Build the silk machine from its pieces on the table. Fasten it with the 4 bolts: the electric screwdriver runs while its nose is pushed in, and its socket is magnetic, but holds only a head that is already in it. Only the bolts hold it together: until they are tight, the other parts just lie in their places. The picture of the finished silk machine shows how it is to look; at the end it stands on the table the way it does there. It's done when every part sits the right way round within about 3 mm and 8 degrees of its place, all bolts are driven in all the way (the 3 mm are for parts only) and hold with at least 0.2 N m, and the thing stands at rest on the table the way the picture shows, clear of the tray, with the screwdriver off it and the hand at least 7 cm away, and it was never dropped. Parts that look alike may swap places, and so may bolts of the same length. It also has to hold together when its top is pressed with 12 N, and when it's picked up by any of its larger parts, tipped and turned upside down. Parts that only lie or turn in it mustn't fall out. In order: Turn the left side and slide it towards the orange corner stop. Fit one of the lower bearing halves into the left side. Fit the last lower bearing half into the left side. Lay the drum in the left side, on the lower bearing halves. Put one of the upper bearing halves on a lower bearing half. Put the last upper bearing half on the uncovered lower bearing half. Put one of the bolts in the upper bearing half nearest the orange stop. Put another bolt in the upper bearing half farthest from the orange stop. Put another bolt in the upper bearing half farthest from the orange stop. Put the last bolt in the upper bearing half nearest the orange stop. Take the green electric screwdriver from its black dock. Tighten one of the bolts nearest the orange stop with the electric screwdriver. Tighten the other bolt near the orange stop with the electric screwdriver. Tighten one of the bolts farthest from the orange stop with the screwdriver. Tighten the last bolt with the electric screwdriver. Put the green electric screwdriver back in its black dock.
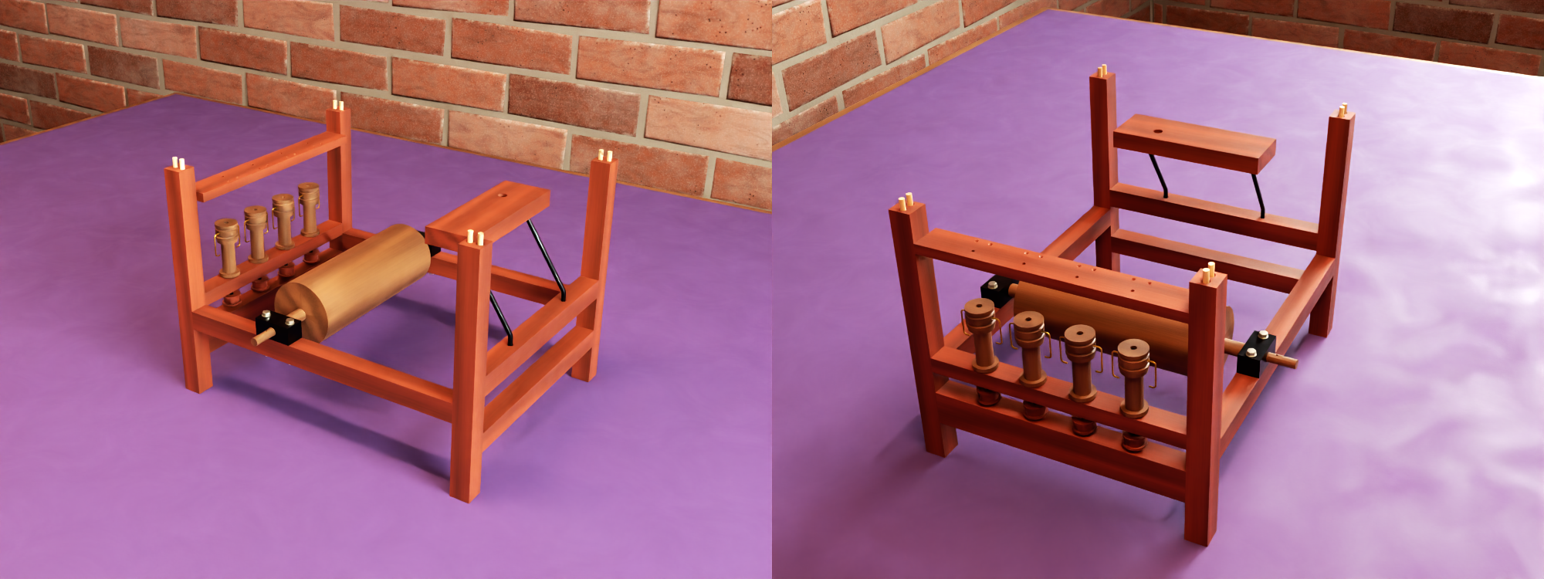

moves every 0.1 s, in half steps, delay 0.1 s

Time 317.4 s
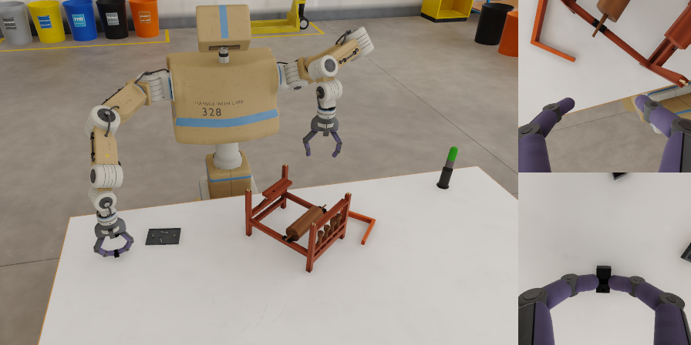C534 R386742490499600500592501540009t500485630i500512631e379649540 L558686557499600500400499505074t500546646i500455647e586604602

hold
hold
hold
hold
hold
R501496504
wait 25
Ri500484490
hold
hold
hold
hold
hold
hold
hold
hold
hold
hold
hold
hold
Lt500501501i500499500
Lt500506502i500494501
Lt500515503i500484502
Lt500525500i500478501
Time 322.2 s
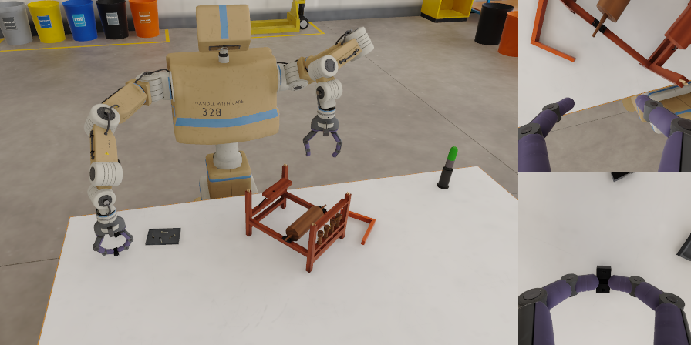C534 R386741490499600500592501540009t500485630i500512631e379647540 L558686557499600500400499505077t500547647i500454647e586604602

Li500478499
Li500485498
Lt500507498
hold
Lt500502500
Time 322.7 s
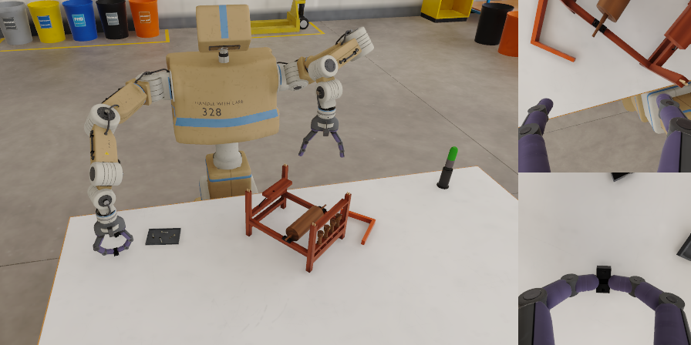C534 R386741490499600500592501540009t500485630i500512631e379647540 L558686557499600500400499505126t500573646i500427647e586604602

hold
hold
Lt500499500
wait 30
Lt500498500i500502500
R506486507501502496500 L498492501499502504500t500488500i500512500
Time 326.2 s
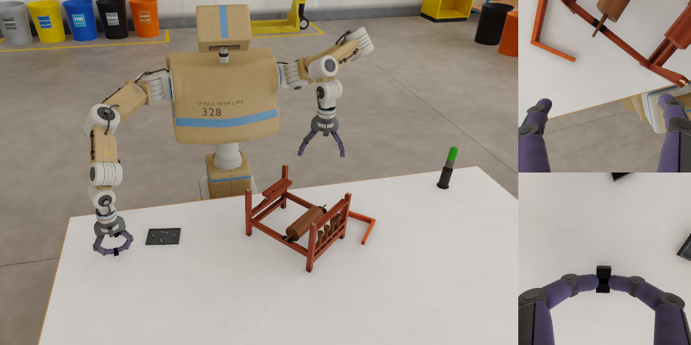C534 R386741490499600500592501540009t500485630i500512631e379647540 L558686557499600500400499505126t500574646i500426647e586604602

R517470508502504491500 L496482499497504511500t500488500
R535458513504510484500 L490480493493506521500t500490499i500510499
R555450520506516477500 L482482486494510529500t500493499i500510499
R571448524508518471500 L476486480491512534500t500494500i500511500
R574452525510518470500 L475488476489510534500t500494500i500512500
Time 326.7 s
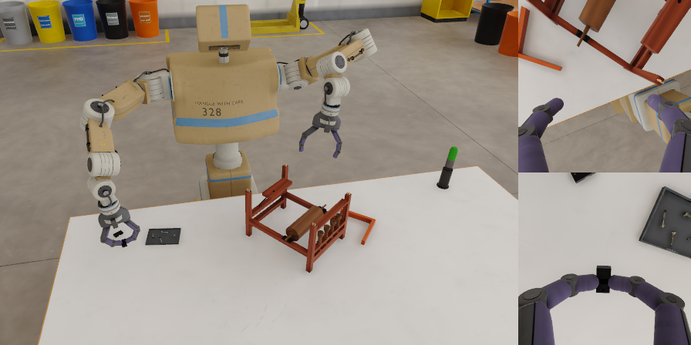C534 R396732492513599503594487531009t500485630i500512631e375644541 L554682554482598497402482512099t500559646i500443647e590606606

R577454528510518470500 L473492477489510534500t500494500i500512499
R579454530512518470500 L469492478489512534500t500493500i500512495
R578456526514518469500 L469494478487510535500t500492500i500512489
R579458523515518471500 L471496477487510535500t500492500i500513486
R580460525517516470500 L473498477485510535500t500492497i500511489
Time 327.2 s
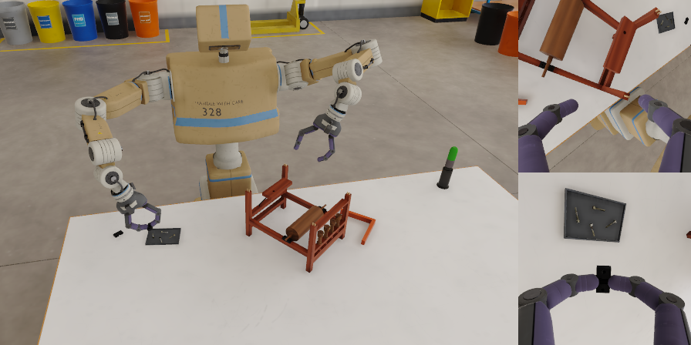C534 R417720499540591508590459512009t500485630i500512631e369643543 L546681546451587490414455525069t500548646i500463639e597615608

R580460525517516470500 L471500477485508535500t500492493i500503494
R578460526517516470500 L470500475485508533500t500492490i500503498
R576460526518516470500 L468498476483508534500t500488487i500502499
R578460526518514470500 L467498478483506536500t500490491
R578460528518514470500 L469500478483506536500t500493498i500504499
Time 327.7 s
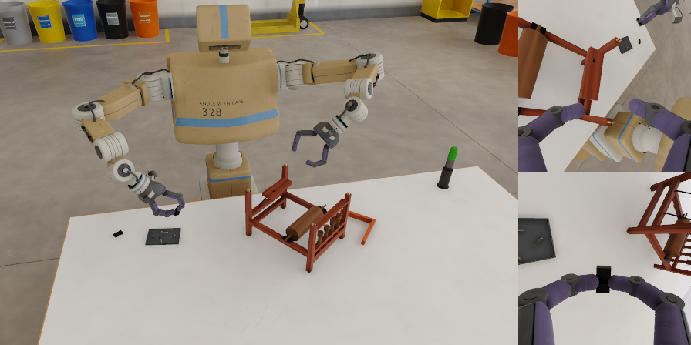C534 R439709505564576514577437491009t500485630i500512631e367647544 L537680539426565484435435539045t500533633i500471631e602627608

R580460527520514469500 L466502476481506535500t500498504i500512496
R579460521521512471500 L466502476481504535500t500492500i500520491
R579460521521510471500 L465502479483504534500t500489495i500520491
R582460525523510471500 L464502477481504535500t500498496i500494504
R582462525523510471500 L462502477481504535500t500505498i500484507
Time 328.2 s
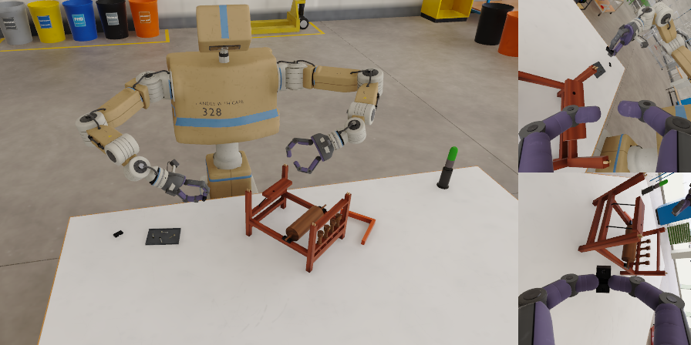C534 R462698511582554518556424469009t500485630i500512631e369656544 L528681532409537481459426554014t500521631i500491623e604640605

R581464523523510471500 L463504479481502535500
R581466521523508471500 L462504482481500535500t500504500
R584466524523506471500 L460504484481500535500
R584466524523506473500 L461502488487500527500
R582466525525506472500e548544499 L463500494492500515500
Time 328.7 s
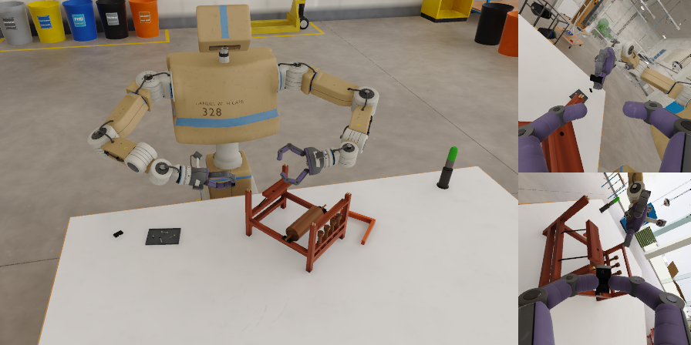C534 R485689517594527520534421448009t500485630i500512631e376668544 L518682525402504479482428567039t500528630i500473630e600657599

R580466525523504473500 L473498499496498507500
R578466526522502475500 L488498501
R568474520519502478500
R550486515511502487500
R527496509505502495500
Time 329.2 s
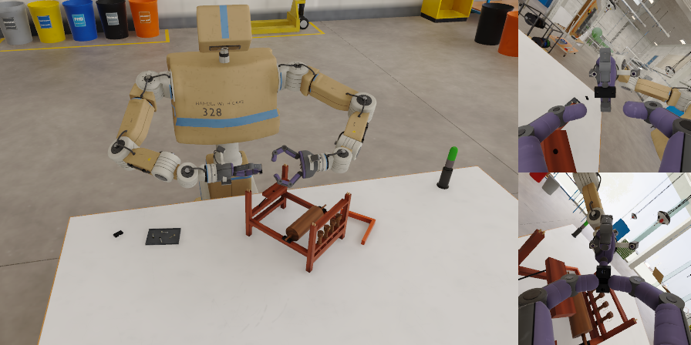C534 R505681523598502521516428432009t500485630i500512631e390679544 L514682525402499478486429569039t500528630i500473630e597662597

R510496506
hold
hold
hold
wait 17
L490496501500502500500
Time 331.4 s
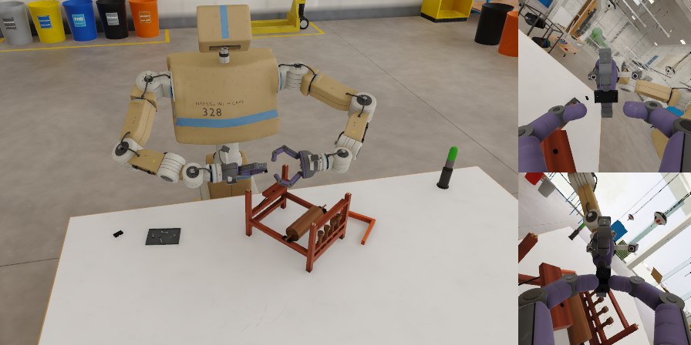C534 R508681523598500521515429431009t500485630i500512631e393681545 L514682525402499478486429569039t500528630i500473630e597662597

L479494500499506498500
L472494497499508498500
L474496497
L481498499500502500500
L486498502
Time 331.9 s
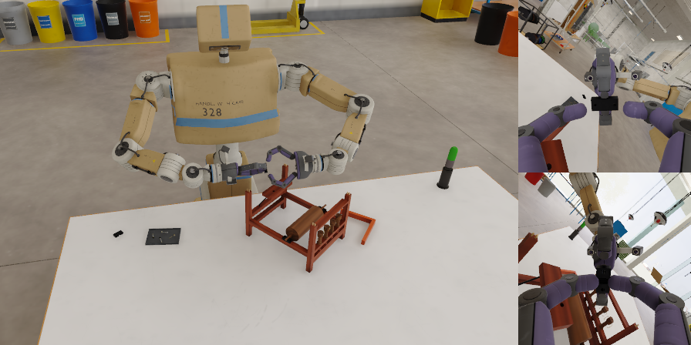C534 R508681523598500521515429431009t500485630i500512631e393681545 L509681524401499483488429570039t500528630i500473630e595661593

L490498501
hold
hold
Lt500493500i500505500
Li500511500
Li500510500
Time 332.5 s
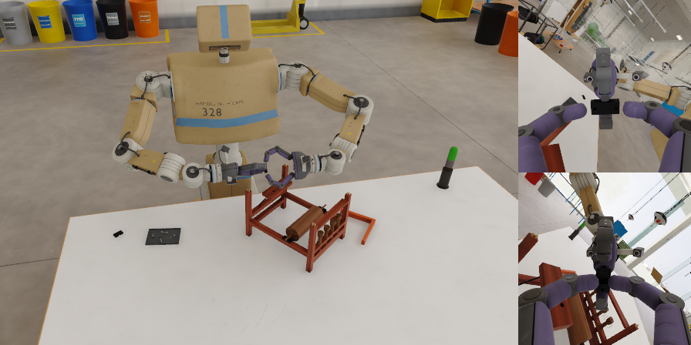C534 R508681523598500521515429431009t500485630i500512631e393681545 L507681523401499483488429570037t500527630i500473630e594662592

Lt500502500i500505500
Lt500499498i500504497
Lt500494496i500510494
Lt500490495i500515492
Lt500493497i500512494
Lt500491497i500514494
Lt500490497i500515494
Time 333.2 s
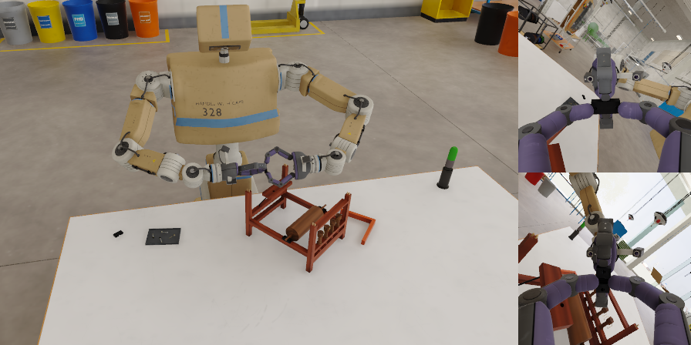C534 R508681523598500521515429431009t500485630i500512631e393681545 L507681523401499483488429570026t500523629i500480630e594662592

Lt500490496i500516493
R499498502 Lt500490496i500517492
hold
hold
Lt500490495
hold
hold
hold
Li500517491
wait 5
Rt500507497i500489494
Rt500502499i500497499
Rt500498500i500501500
Rt500496500i500504500
Rt500494500i500505500
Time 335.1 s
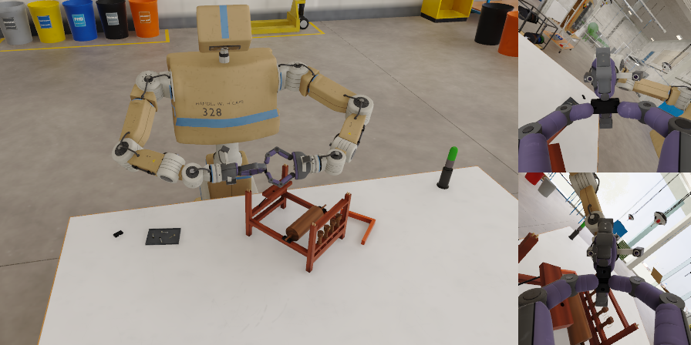C534 R508681523598500521515429431011t500485630i500512631e393681545 L507681523401499483488429570025t500522630i500480630e594662592

Rt500496500
Rt500499500i500504500
Rt500501500
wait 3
R492498502
R484498501
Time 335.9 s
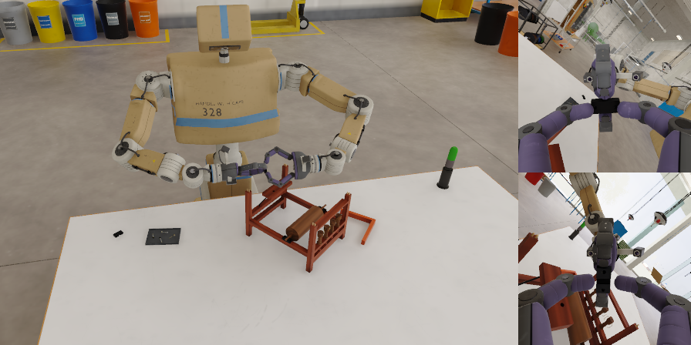C534 R508681523598500521515429431020t500481630i500518631e393681545 L507681523401499483488429570025t500522630i500480630e594662592

R472498497
R465498493
R460496492
R463496494
R479496498
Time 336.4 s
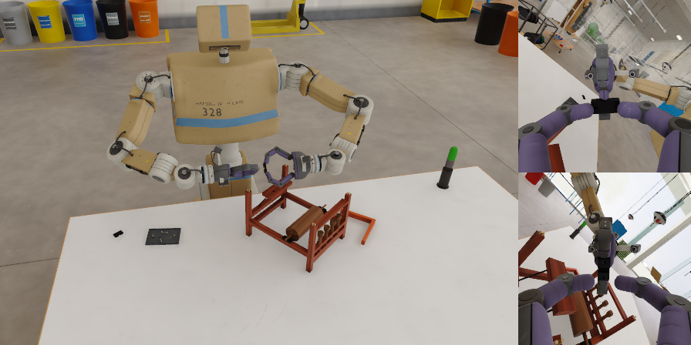C534 R501681522598501520515429431020t500481630i500518631e388681546 L507681523401499483488429570025t500522630i500480630e594662592

hold
hold
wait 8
R497498503
hold
hold
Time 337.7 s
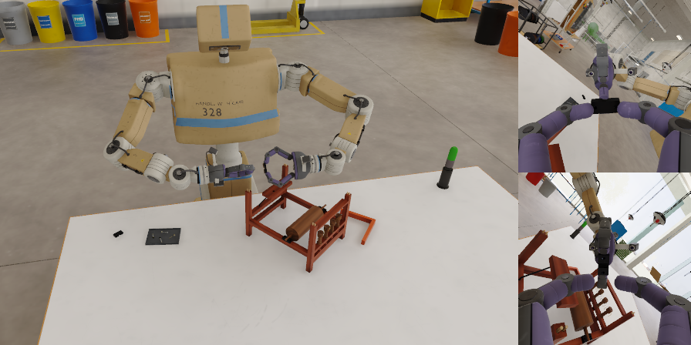C534 R498681521598500521515429431020t500481630i500518631e386681546 L507681523401499483488429570025t500522630i500480630e594662592

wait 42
R492496502499500502500 L505496505501500498500
R481496499498500507500 L516498506504500493500
R468494499494500516500 L527502507508500483500
R460492497491498526500 L536508509513500473500
R453492497488498530500 L542514509516500468500
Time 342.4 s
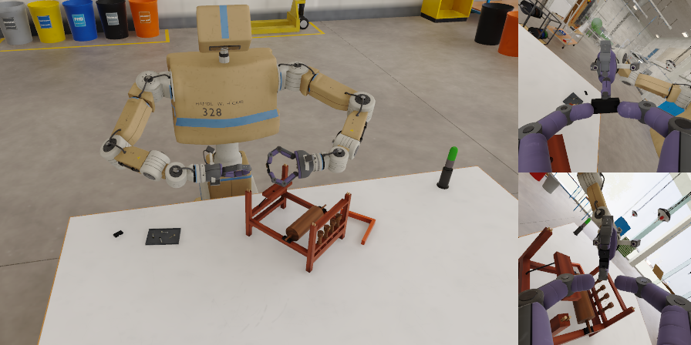C534 R495681521598507520519429433020t500481630i500518631e383678545 L511682524402506483484428567025t500522630i500480630e596658594

R449492496487498535500 L544518508518498468500
R449492496487498535500 L541516507515498467500
R452492499489498534500 L541516505515498465500t500490495
R450492500487496535500 L541520507514498463500
R451492497487496535500 L540522508512500463500e484442488
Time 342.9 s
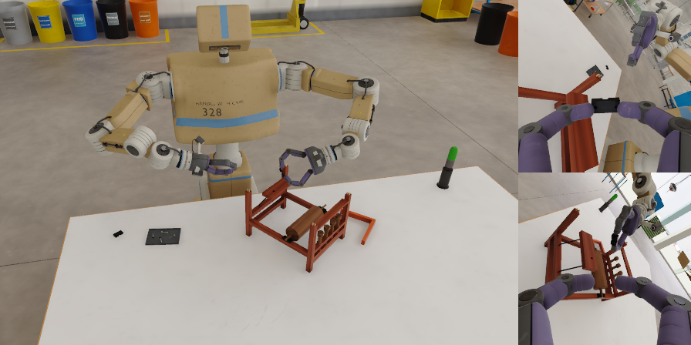C534 R481680519590538519542431441020t500481630i500518631e376662542 L523688526408537484461427555025t500522630i500481630e598644596

R451492495488496537500e504426491 L540522508511500464500
R451492497489496536500 L539524506510500462500
R452492499489496534500 L539526506508500462500
R452496499489496534500e516428499 L538528504506502463500
R453496497489496536500e519422501 L537528504504504462500
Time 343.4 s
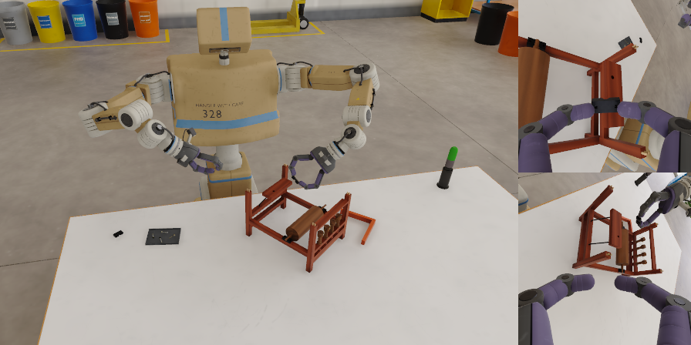C534 R468679517573567516564441451020t500481630i500518631e375644541 L535696527426566489437438548024t500522630i500481630e594631594

R453498497489496536500e526424503 L535526507501506460500
R451502497489494536500e529432506 L536528509502506462500i500515492
R453496497489494536500 L535522507502508462500
R454498498489494536500e538436508 L538528508502510462500t500491496
R456500498489494536500e539436512 L537528506502512464500
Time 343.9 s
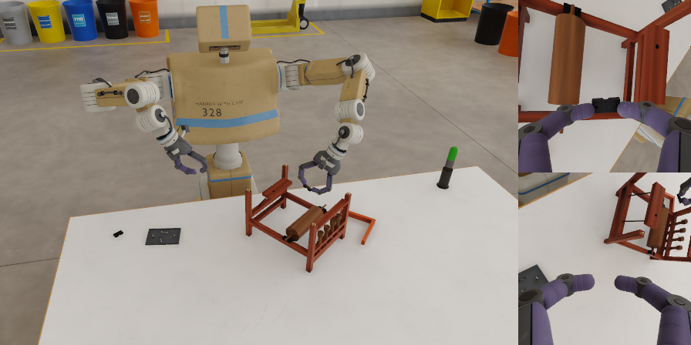C534 R454680515547588511582461459020t500481630i500518631e380626543 L546705529453588494423462550024t500522630i500481630e586621589

R454502498491494536500 L535530505502514464500
R454504498492496538500e547452512 L529532506502514464500i500514492e455500467
R456508498491496536500e547454514 L524534506500514465500
R458512499491494534500e545464512 L522534504501514466500i500513493e457516466
R469516502493494527500e540476508 L518534503503512474500
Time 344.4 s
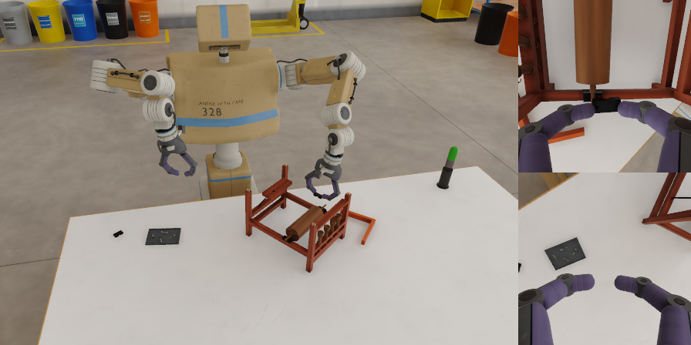C534 R441681514515599504593487465020t500481630i500518631e389611546 L556714530483599500421487560024t500523631i500482630e575618581

R485522504497498518500e532486503 L507530502503508482500
R495518504499500511500 L501522502501504489500
R499508504 L501508502
hold
hold
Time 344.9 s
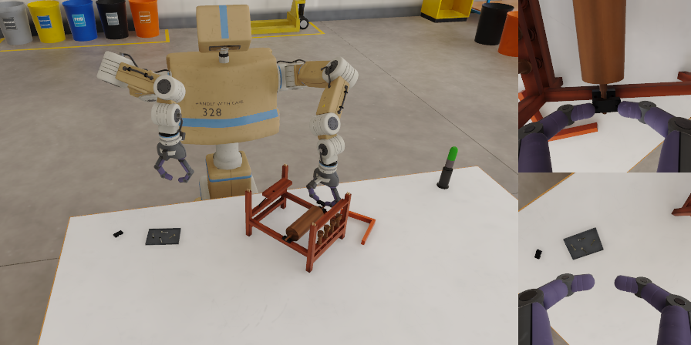C534 R437686513500600501595500468020t500481630i500518631e395607548 L558721529498600503424497565024t500523631i500482630e569621577

hold
hold
Li500512494
hold
hold
Lt500491495
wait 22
Lt500490494
hold
hold
